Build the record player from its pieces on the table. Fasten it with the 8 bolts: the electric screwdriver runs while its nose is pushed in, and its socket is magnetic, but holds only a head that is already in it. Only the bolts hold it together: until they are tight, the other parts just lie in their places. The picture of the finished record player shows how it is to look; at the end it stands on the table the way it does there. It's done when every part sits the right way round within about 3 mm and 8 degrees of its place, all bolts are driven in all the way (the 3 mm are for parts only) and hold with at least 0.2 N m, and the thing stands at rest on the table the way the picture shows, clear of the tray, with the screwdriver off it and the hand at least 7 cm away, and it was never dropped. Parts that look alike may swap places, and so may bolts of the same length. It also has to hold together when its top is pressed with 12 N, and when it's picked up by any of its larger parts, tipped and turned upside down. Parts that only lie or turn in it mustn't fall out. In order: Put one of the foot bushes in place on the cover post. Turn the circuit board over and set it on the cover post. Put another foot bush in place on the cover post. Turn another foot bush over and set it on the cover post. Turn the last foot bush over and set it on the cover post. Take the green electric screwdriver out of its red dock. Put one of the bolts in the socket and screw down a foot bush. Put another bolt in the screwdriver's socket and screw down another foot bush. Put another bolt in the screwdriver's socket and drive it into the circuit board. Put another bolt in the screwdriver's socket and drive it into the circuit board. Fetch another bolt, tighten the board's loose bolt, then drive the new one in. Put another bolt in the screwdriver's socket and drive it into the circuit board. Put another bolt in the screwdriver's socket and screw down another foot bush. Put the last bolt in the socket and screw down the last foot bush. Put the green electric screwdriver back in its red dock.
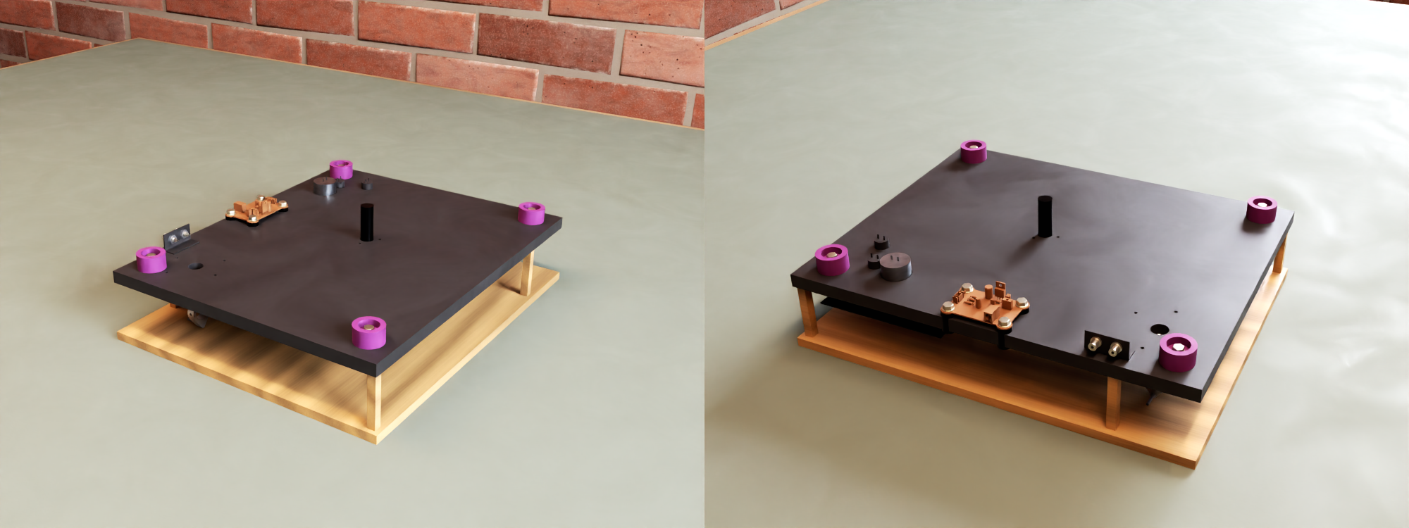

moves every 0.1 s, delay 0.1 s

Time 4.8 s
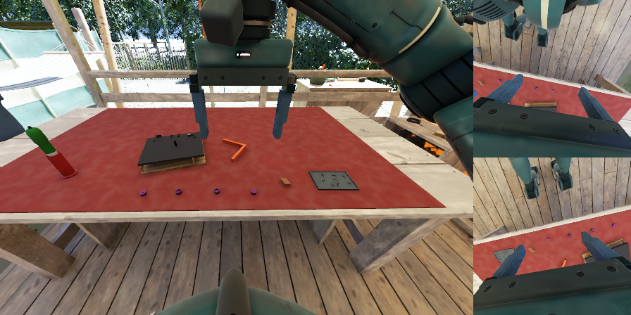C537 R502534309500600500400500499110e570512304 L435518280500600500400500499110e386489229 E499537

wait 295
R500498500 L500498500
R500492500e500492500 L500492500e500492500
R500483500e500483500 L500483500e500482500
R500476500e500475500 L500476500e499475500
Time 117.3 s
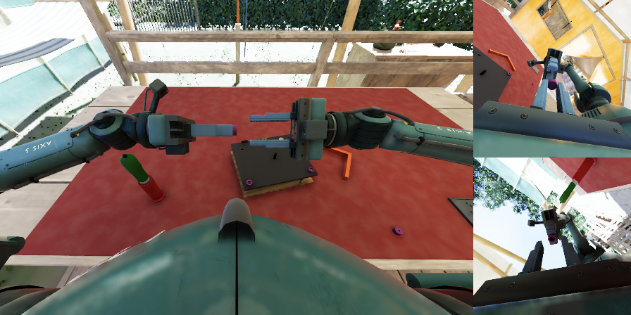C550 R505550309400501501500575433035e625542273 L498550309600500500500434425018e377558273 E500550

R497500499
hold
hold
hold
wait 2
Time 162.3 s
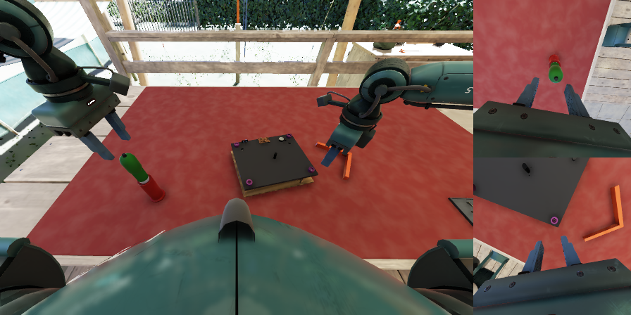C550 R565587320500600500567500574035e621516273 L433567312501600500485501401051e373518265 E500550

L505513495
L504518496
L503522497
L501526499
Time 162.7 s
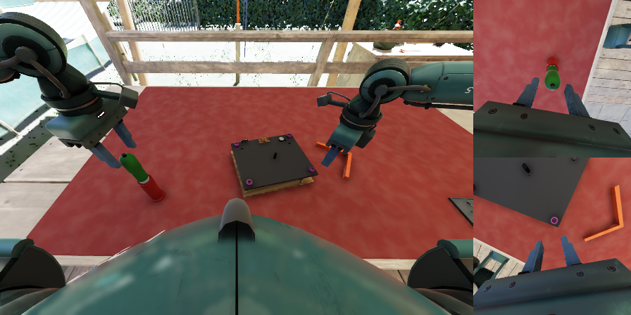C550 R565587320500600500567500574035e621516273 L435574311501600500485500401051e373520266 E500550

L500528499
L500527500
L500524500
L500519500e501502502
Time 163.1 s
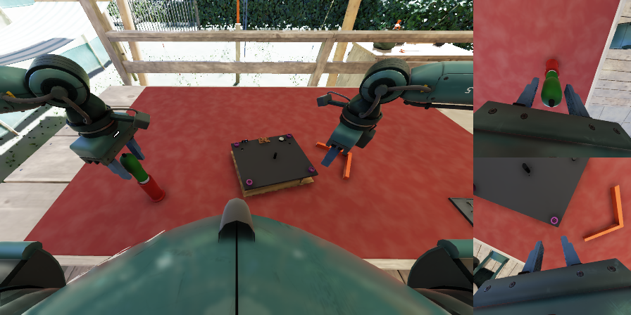C550 R565587320500600500567500574035e621516273 L435585310501600500485500401051e373524267 E500550

L500512499
L500505500
L500501500
hold
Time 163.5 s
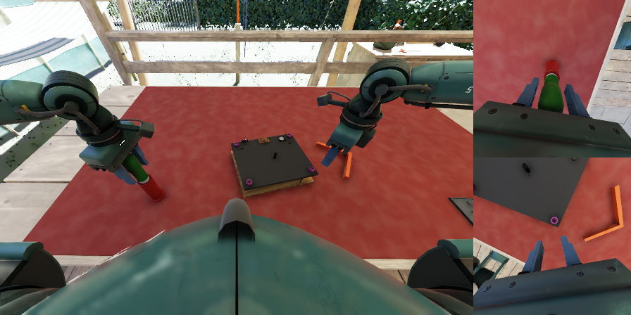C550 R565587320500600500567500574035e622516273 L435589310501600500485500401051e373524267 E500550

L500500500500500500460
L500500500500500500460
L500500500500500500460
L500500500500500500460
hold
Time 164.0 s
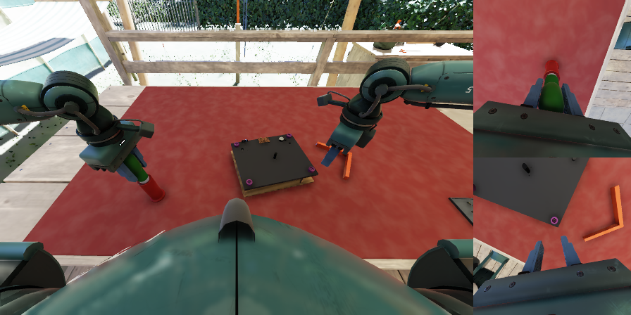C550 R565587320500600500567500574035e621516273 L435589310501600500485500401035e373524267 E500550

hold
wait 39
L500497500
L500491500
L500482500
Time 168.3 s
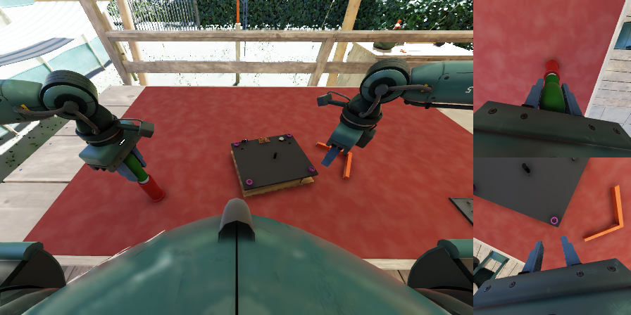C550 R565587320500600500567500574035e622516273 L435587310501600500485500401034e373524267 E500550

L500471501
L500464501
L501459501
L501458501
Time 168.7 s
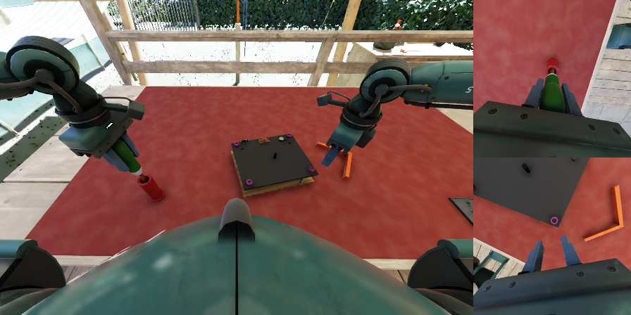C550 R565587320500600500567500574035e622516273 L435573311501600500485500401034e373520266 E500550

L502459502e506482502
L505465504
L512477510
L517489514
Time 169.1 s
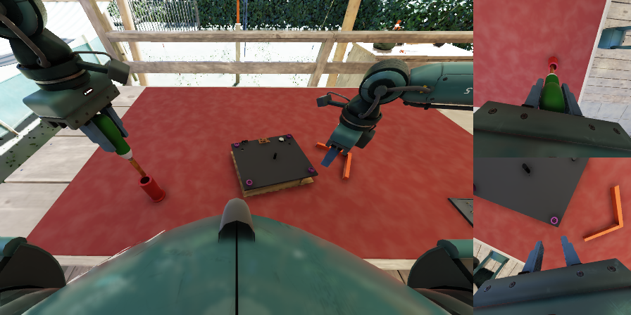C550 R565588320500600500567500574035e622516273 L437560313501600500485500401034e376514269 E500550

L516496513
L511499509500500500500
L505500504
hold
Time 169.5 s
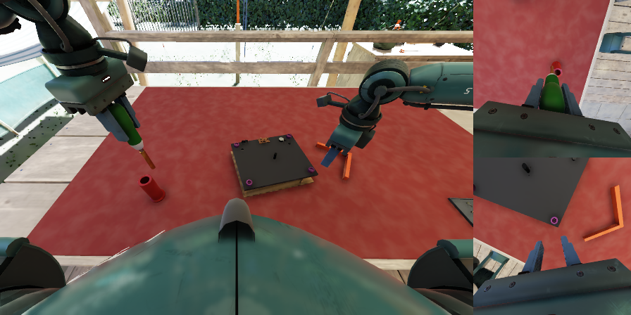C550 R565588320500600500567500574035e621516273 L442559317500600500485500401034e380511274 E500550

L500499500
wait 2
B500498500
B500494500
B500489500
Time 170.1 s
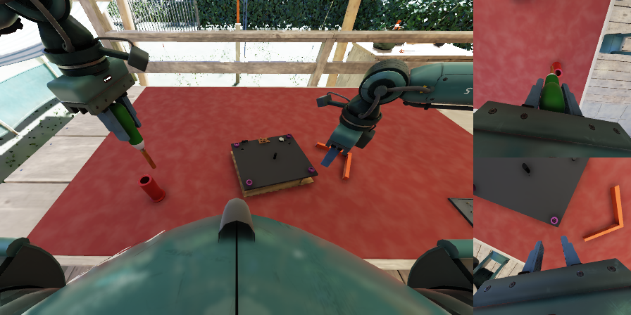C550 R565588320500600500567500574035e622516273 L442559317501600500485500401034e381511274 E500550

B500485500
B500480500
B500477500
B499473500
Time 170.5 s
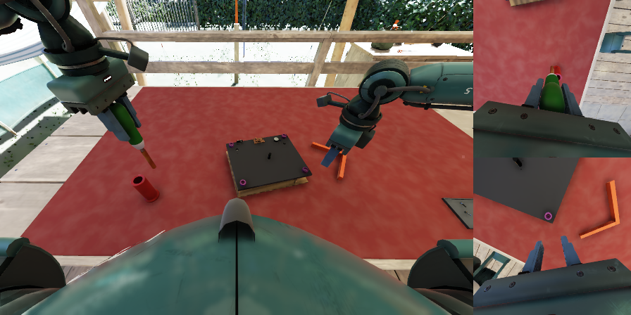C550 R565588320500600500567500574035e623516273 L442559317501600500485500401034e382511274 E500550

B499470500
L500499500 B499467500
B500465500
B500463500
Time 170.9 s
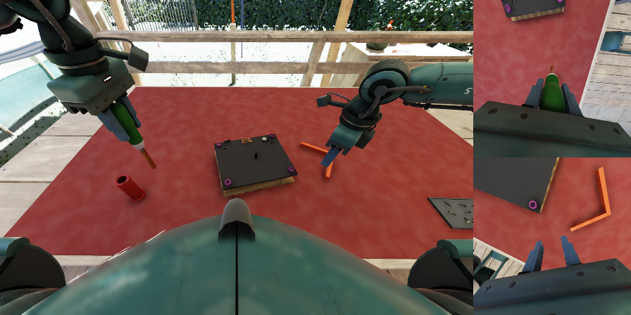C550 R565588320500600500567500574035e624516273 L442559317501600500485500401034e382511274 E500550

B500462500
B499462500
B499462500
B500462500
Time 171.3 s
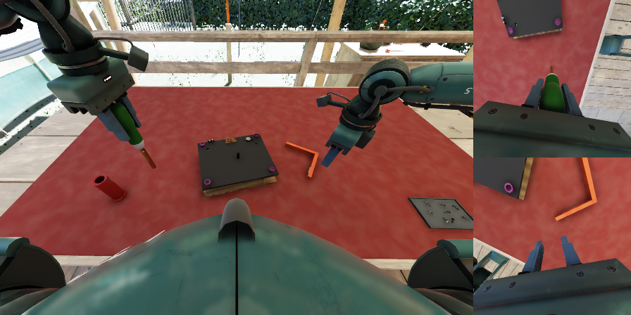C550 R565588320499600500567500574035e623516273 L442559317500600500485500401034e382511274 E500550

B500462500
B500464500
B499466500
B499469500
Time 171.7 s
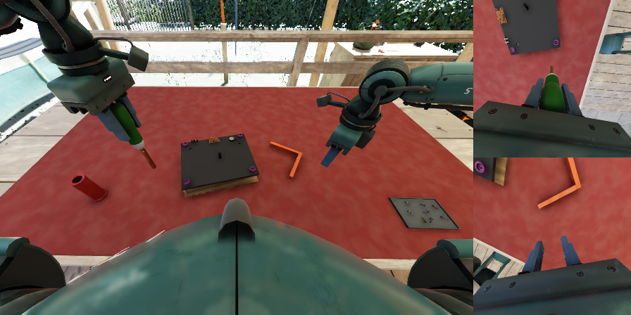C550 R565588320499600500567500574035e623516273 L442559317500600500485500401034e382511274 E500550

B499471500
B500475500
B500478500
B500482500
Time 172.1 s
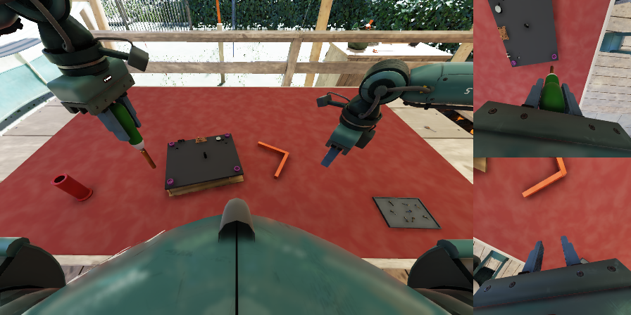C550 R565588320499600500567500574035e622516273 L442559317500600500485500401034e381511274 E500550

B500486500
B500491500
hold
hold
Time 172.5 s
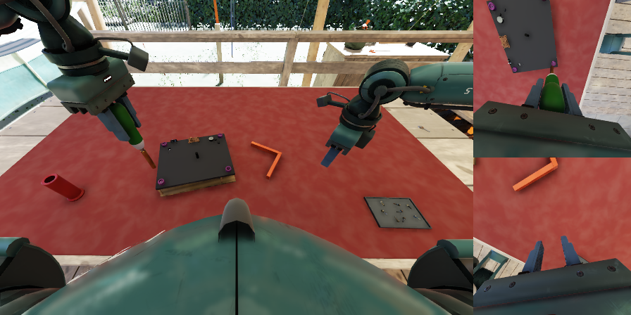C550 R565588320499600500567500574035e621516273 L442559317500600500485500401034e380511274 E500550

hold
hold
hold
hold
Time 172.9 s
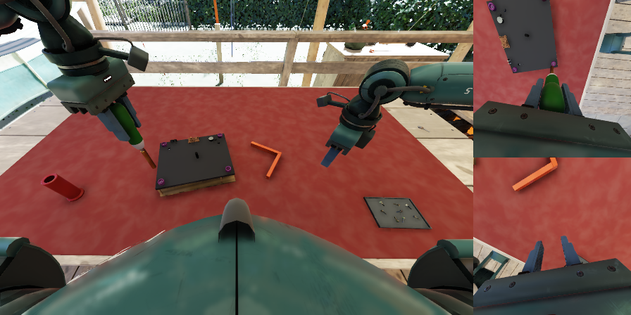C550 R565588320500600500567500574035e621516273 L442559317501600500485500401034e380511274 E500550

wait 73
R503501498500501500503 L504497501500499499500
R510502495500503500500e509511490 L512494503500498496500
R520504491500506500491 L523489505500497492500
R531507487500508500500 L535485507500496488500
